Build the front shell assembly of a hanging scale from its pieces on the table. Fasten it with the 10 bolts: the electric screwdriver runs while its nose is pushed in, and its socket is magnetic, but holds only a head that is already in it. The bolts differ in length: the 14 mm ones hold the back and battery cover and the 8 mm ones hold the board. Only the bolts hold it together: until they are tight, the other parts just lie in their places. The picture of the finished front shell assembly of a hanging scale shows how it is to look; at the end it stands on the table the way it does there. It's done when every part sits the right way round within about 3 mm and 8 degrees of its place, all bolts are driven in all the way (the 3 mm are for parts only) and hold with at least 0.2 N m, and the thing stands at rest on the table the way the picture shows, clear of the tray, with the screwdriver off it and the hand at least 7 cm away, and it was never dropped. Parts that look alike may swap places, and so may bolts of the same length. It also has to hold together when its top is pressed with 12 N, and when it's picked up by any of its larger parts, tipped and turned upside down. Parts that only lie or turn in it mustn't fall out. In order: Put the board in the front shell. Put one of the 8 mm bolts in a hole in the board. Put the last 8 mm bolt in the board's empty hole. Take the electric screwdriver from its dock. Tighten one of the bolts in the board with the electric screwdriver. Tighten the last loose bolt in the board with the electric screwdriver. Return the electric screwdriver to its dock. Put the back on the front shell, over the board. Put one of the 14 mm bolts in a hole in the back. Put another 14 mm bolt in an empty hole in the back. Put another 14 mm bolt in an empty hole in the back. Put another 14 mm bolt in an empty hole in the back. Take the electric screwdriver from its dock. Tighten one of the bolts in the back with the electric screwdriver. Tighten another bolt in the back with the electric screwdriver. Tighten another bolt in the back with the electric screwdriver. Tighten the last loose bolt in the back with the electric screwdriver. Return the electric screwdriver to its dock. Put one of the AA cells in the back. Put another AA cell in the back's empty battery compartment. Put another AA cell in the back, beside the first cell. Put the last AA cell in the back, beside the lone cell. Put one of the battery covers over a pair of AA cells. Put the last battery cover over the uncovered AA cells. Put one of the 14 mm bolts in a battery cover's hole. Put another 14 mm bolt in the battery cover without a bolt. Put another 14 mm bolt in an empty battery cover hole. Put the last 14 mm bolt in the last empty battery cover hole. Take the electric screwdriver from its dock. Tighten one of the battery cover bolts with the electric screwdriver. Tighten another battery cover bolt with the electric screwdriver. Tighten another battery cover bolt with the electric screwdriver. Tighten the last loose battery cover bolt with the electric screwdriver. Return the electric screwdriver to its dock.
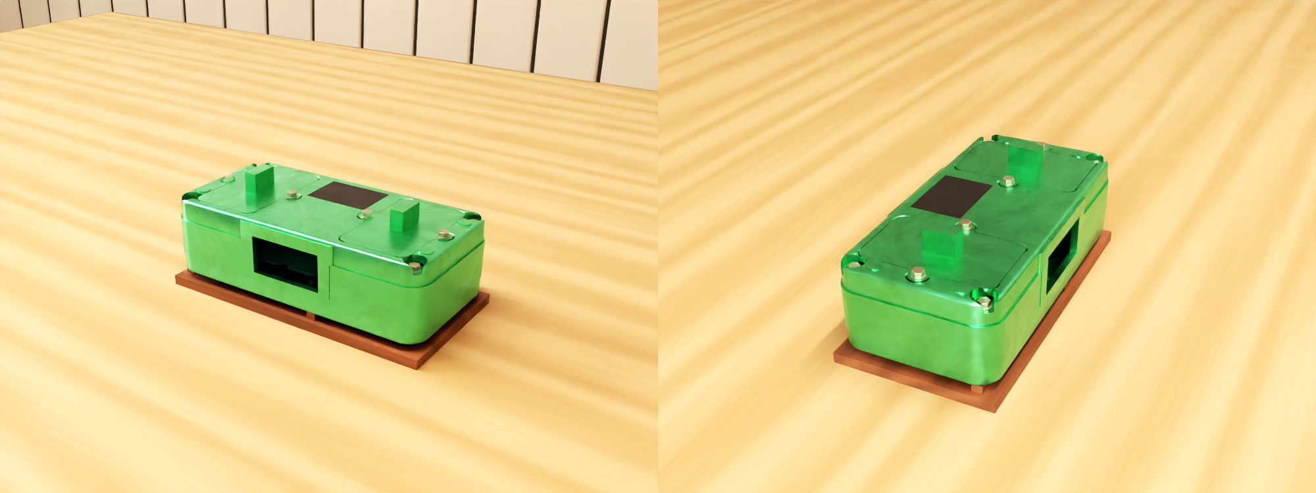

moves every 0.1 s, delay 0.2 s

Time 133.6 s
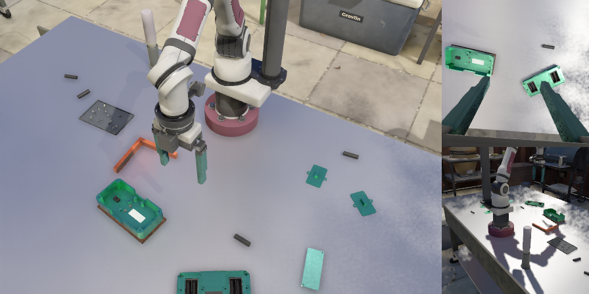C552 R477674371500600500586500449080

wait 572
R501497500
R504495499
R510495496
R518496493500499500500
R530498490500498500500
R540501487500498500472
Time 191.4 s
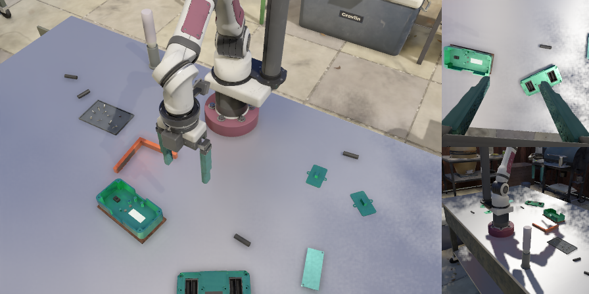C552 R482672369500600500586500450080

R546505485500497499500
R549508484500496499500
R550512484500496499500
R550514484499496499500
R549517484499496499500
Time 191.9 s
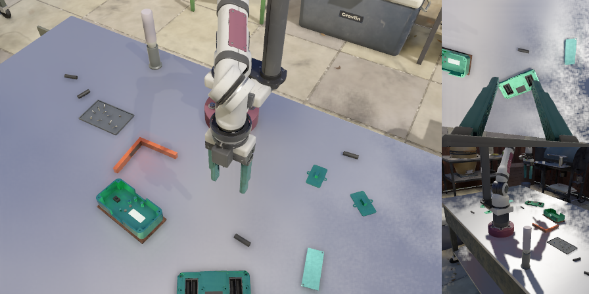C552 R506675361499600501589501455052

R548520484499496499500
R546524484499496499500
R544528484499496499500
R541533486499496499500
R537537488499496499500
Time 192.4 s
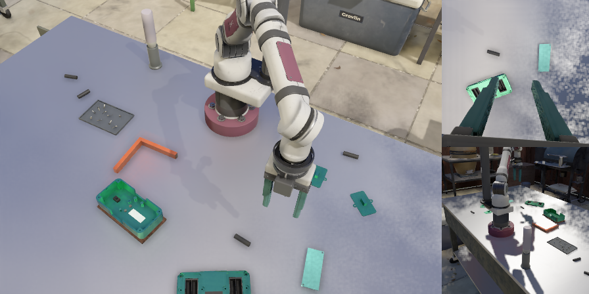C552 R532687353499600501592501462052

R532542489499496499500
R527546490499496499500
R521547492499496499500
R515546495499496499500
R510541497499497499500
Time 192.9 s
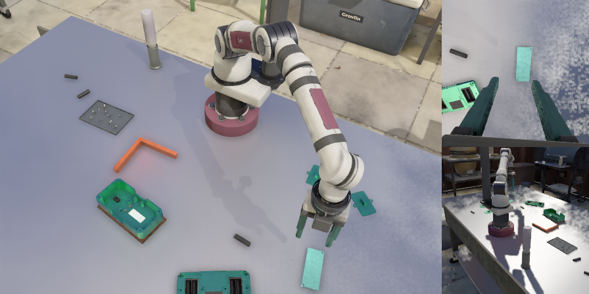C552 R548709348499600501595502469052

R506534498499498499500
R502527498
R500521499
R500515499
R500512500
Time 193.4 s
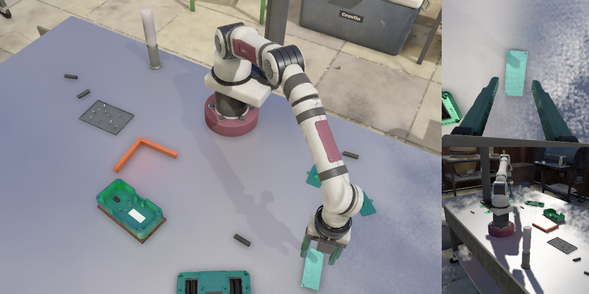C552 R551727347499600500596501472052

R500506500
hold
hold
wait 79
R500502500
R500506500
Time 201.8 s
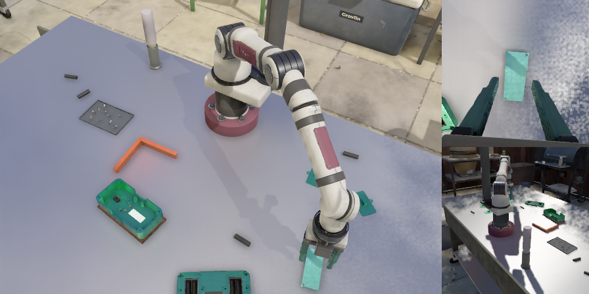C552 R551730347500600500596500472052

R500509501
R499511501
R499511500501499499500
R500509500
R500508500500500500500
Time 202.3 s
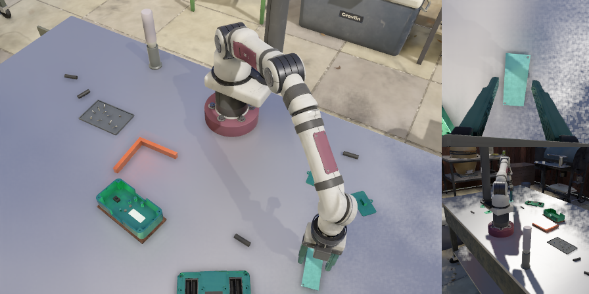C552 R551735347500600501596500472052

R501507500
R501505500
hold
hold
R500500500500500500460
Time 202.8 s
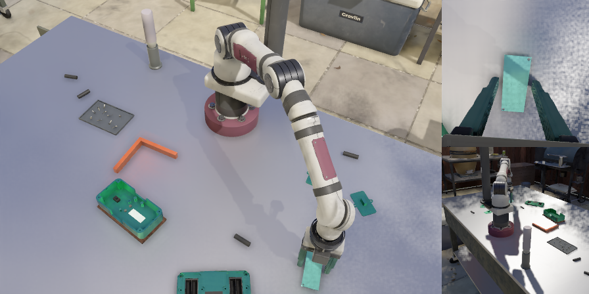C552 R551738347500600501596500472052

R500500500500500500460
R500500500500500500460
R500500500500500500460
R500500500500500500490
R500500500500500500490
R500500500500500500490
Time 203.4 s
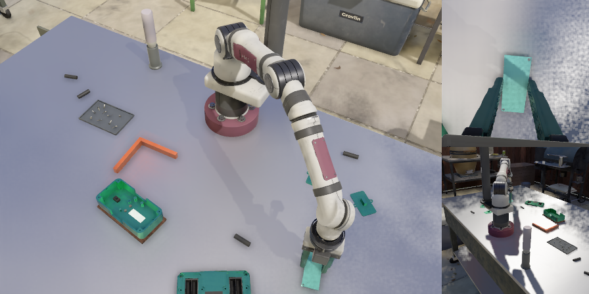C552 R551738347500600501596500472038

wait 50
R500497500
R500494500
R499488500
R498482501500501500500
R491477504500506500500
R481473506500511500500
R469477509501517500500
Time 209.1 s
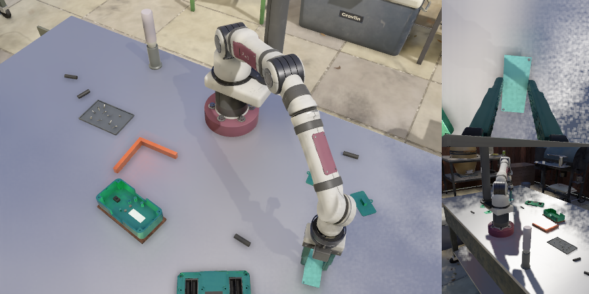C552 R550731348500600500596500471038

R458484512501523501500
R452490514501525501500
R450494515501526501500
R450496516501526501500
R451497516501526501500
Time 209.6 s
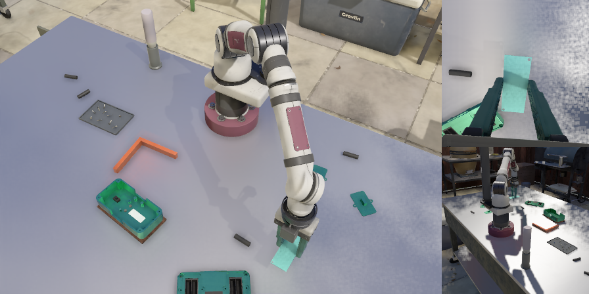C552 R530722353501600500578499438038

R451498516501526501500
R451499516501526501500
R450499516501526501500
R450499516501526501500
R450499516501526501500
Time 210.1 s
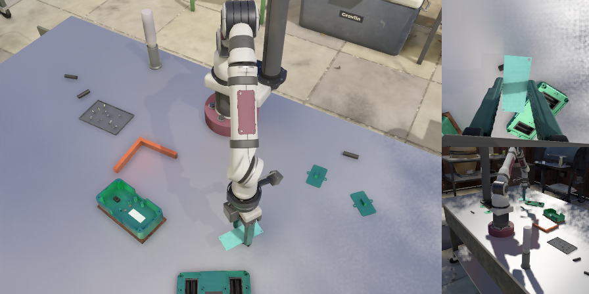C552 R504721362501600500540499408038

R450498515501526501500
R450497514501526501500
R450497514501526502500
R450498514500526502500
R449498515500527501500
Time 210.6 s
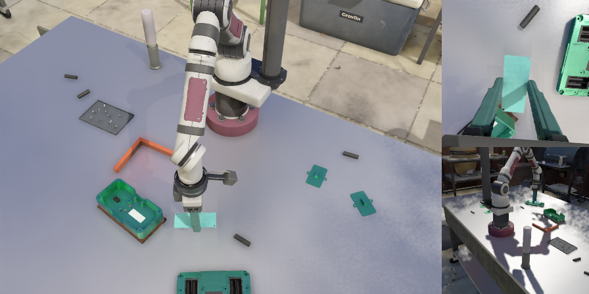C552 R477719370502600500493500400038

R449499515501526501500
R451501515501525501500
R457506513500521501500
R465513510500516501500
R477519506501510501500
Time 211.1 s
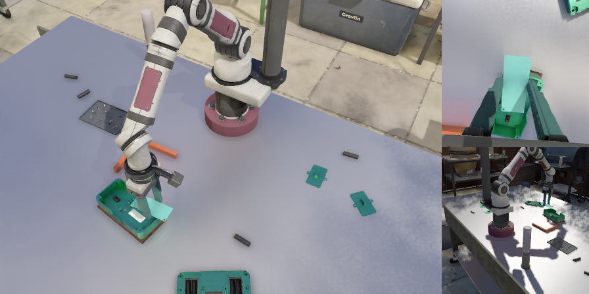C552 R450719378502600500448501415038

R489523503
R497521501500501501500
R500516500
R500511500
R500507500
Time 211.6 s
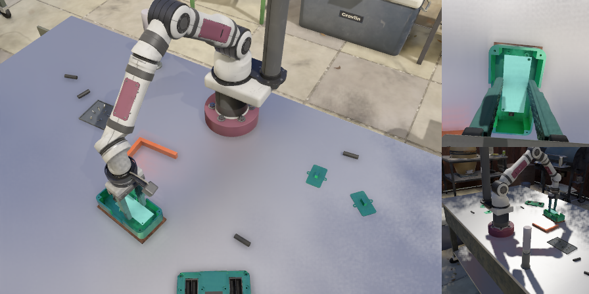C552 R442729380501600501438501422038

R500504500
hold
hold
hold
hold
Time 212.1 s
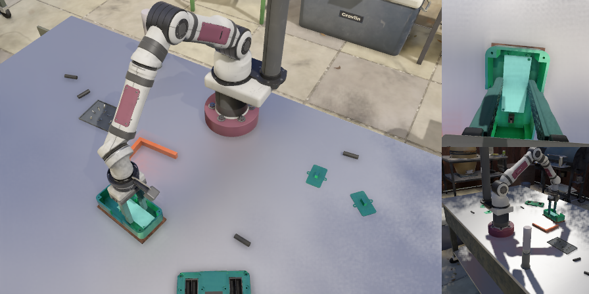C552 R442732380501600500438501422038

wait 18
R500501500
R500503500
R500504500
R501503500500500499500
R501503500
R500503500
R500503500
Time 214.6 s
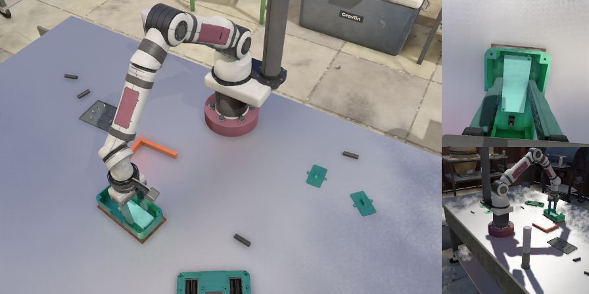C552 R443734380502600500438501422038

R500502500
R500501500
R500501500
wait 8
R500501500500500500515
R500501500500500500507
hold
hold
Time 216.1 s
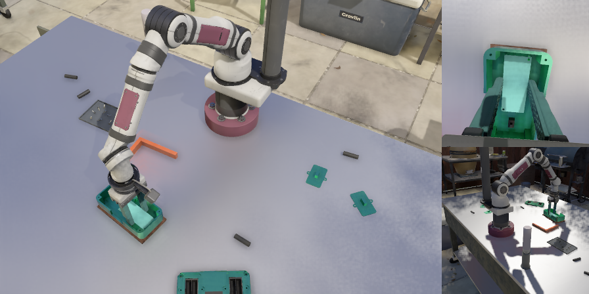C552 R443734380502600501438502422038

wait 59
R500499500
R500496500
R500491500
R500486501
R499480503500498500500
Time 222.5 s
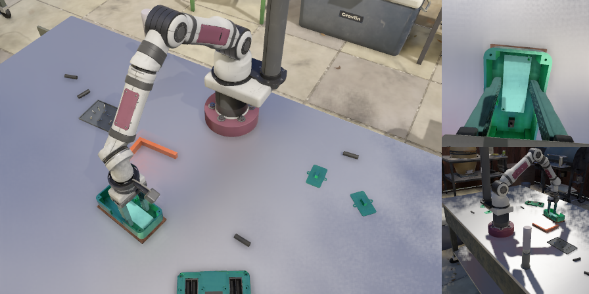C552 R443733380502600501438501422045

R496472507500495500500
R490474516500489500500
R484484527500481500500
R481493534501475500460
R481499535501472500460
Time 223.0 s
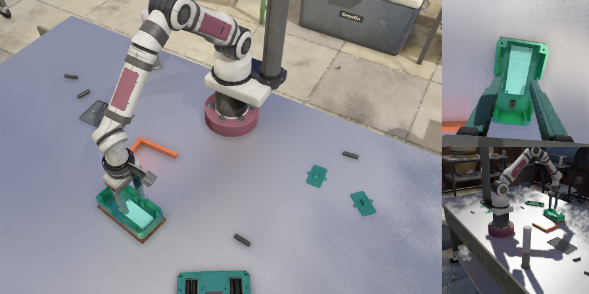C552 R439722385501600500448500414045

R481502534500472500460
R481503534500472500500
R481503535501471500500
R480503535501471500500
R480504534501471500500
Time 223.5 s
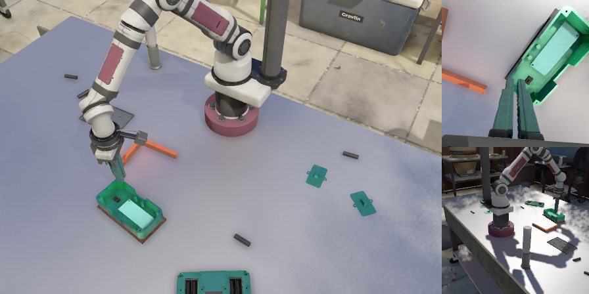C552 R429721403501600499497499400000

R481504534501471501500
R481504535501471501500
R481503535500472500500
R480503535500472500500
R480503534501471501500
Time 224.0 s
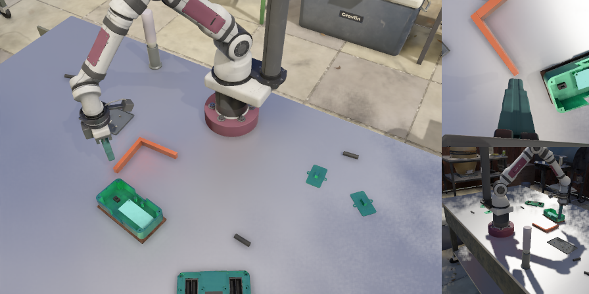C552 R419723422501600500549499413000

R480503534501471501500
R481503534501472501500
R481502535500471501500
R480502536500471501500
R480503535501471501500
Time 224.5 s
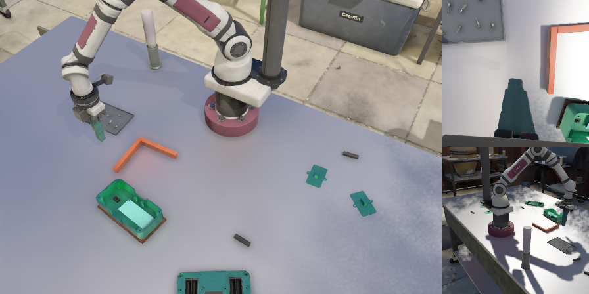C552 R408724440501600500586499450000

R480503534501472501500
R481503533501473501500
R483504531501476501500
R485504526501481500500
R487504521501487500500
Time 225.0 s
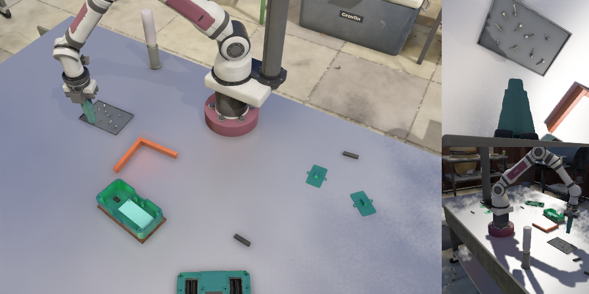C552 R398726458500600500600500499000

R491505516500492501500
R493507512500496501500
R495507507
R498506504
R499504502
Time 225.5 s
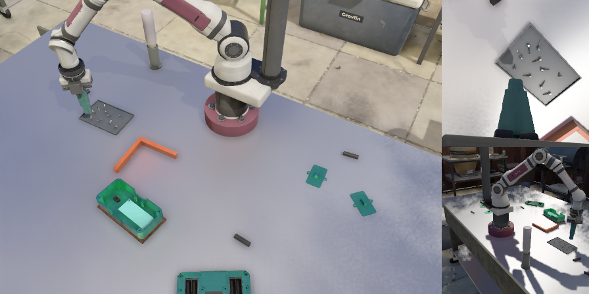C552 R393729468500600500599500517000

hold
R500500500500499500500
hold
hold
hold
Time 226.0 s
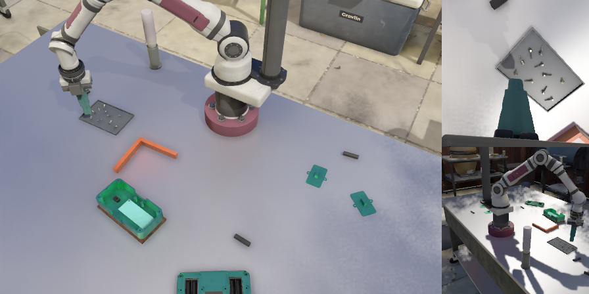C552 R392730468500600500598500518000

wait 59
R500503499
R501507497
R501509495500499500500
R501509495
R500508496
R500506498
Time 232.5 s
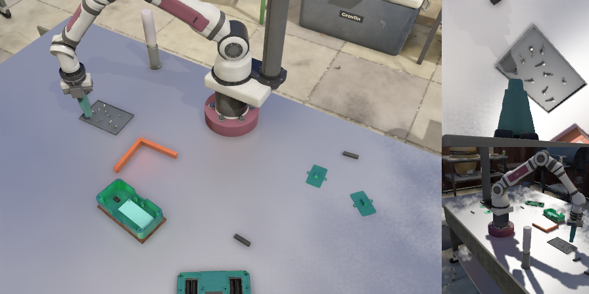C552 R392733467500600500598500519000

R500505500
R500504500
R500503500
R500503501
R500503503
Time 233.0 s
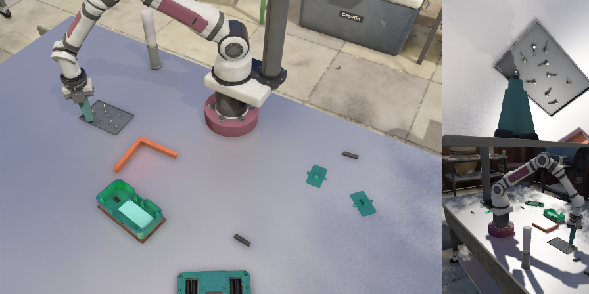C552 R393736466500600500598500519000

R499501505
R499500506
R499500506
R499500506
R499499506
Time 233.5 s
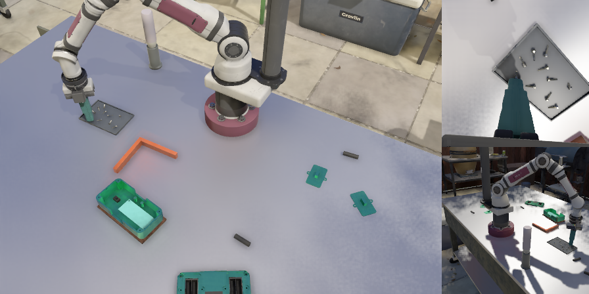C552 R392737468500600500598500519000

R499497504
R499494502
R499492502
R499490503
R499489503
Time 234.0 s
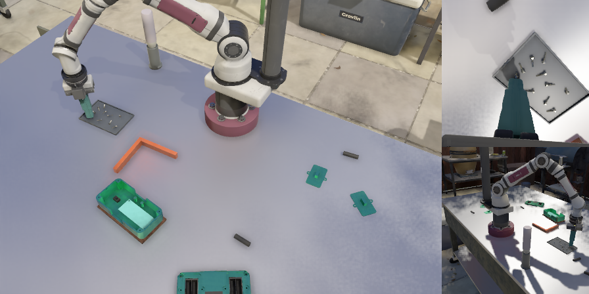C552 R392735470500600500598500519000

R500489504
R500492503
hold
hold
hold
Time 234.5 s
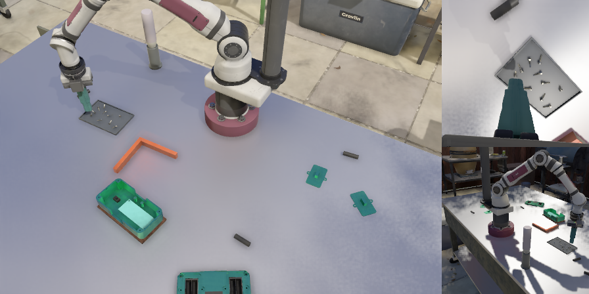C552 R391730472500600500598500519000

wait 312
R500498499503499501500
R500497498507499502500
R501498497514500502500
R501499495521501503514
R501499494526501505510
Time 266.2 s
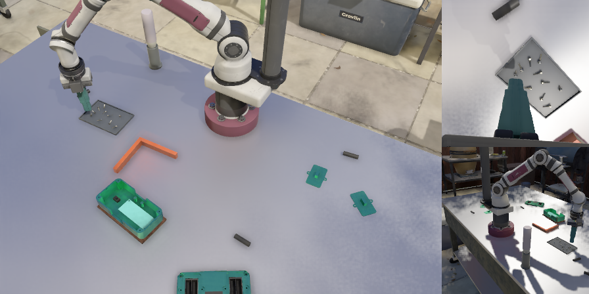C552 R392729471498600507598500519000

R500499494528500505500
R500500494529500505500
R499499494530500506500
R499500494530500506500
R500501494529500506500
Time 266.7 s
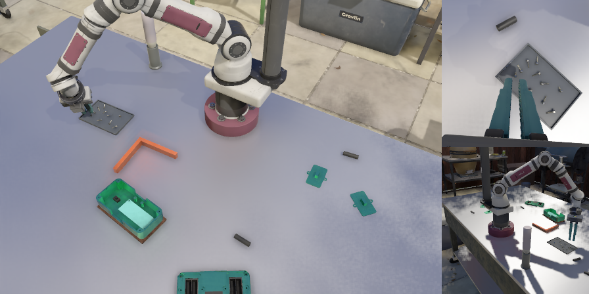C552 R392729468491584554598499518010

R501502494529500506500
R501503495528500505500
R501504496523500504500
R501505498515500503500
R501504499508500502500
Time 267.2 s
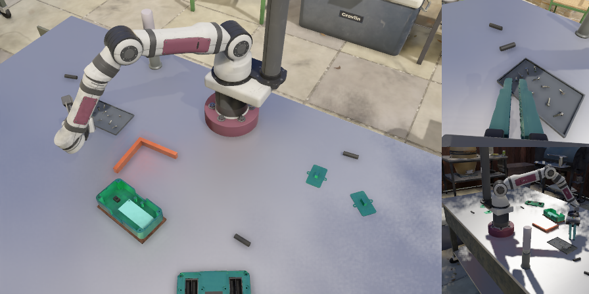C552 R392730465484544588598500518010

R500502500
hold
hold
hold
hold
hold
